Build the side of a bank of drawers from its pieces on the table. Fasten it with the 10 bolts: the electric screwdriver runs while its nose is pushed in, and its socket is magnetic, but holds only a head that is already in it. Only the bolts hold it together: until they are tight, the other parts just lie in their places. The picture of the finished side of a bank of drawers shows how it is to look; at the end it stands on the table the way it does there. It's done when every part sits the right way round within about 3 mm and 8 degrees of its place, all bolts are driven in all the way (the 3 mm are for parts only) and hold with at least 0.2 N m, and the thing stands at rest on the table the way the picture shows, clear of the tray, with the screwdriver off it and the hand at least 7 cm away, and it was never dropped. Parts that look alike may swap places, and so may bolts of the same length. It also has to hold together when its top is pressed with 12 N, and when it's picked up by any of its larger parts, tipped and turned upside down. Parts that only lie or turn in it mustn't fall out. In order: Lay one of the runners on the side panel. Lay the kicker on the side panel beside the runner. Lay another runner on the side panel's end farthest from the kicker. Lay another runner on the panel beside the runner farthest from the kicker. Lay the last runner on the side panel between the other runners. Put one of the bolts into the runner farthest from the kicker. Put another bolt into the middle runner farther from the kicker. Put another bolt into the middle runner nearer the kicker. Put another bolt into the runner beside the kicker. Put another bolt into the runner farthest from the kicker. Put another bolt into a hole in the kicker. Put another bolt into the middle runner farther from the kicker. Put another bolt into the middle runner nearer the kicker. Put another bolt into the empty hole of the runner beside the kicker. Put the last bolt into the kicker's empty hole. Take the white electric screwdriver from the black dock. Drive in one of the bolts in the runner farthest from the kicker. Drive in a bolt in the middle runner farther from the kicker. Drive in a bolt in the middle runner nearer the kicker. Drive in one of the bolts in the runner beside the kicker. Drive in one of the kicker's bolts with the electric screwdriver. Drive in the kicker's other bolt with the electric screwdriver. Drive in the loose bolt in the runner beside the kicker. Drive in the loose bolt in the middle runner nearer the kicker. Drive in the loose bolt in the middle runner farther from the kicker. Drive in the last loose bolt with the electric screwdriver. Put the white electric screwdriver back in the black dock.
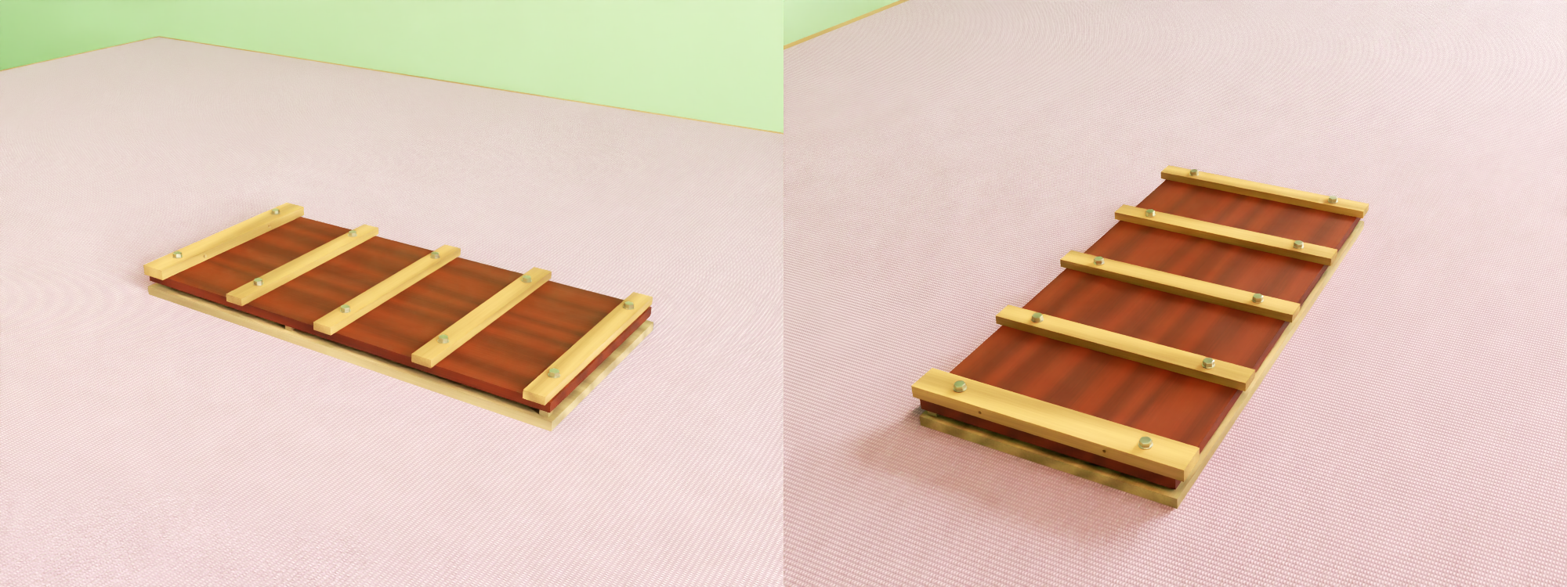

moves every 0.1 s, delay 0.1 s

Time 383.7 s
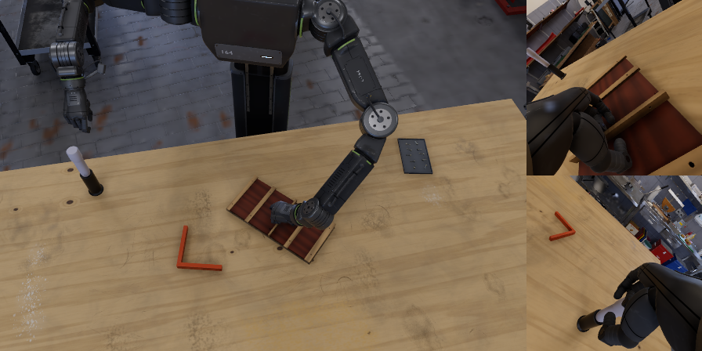C557 R373741447500600500509500400012t514522590i514556592m505536562r492534555l482533550e368695544 L513800403494600507585508448015t514481590i515444592m505463562r492466555l482467550e574721434

L499499501497503498500t500500501
L499498502496504496500
L499497502496505496500t499499500
L499497502496504497500t500498500
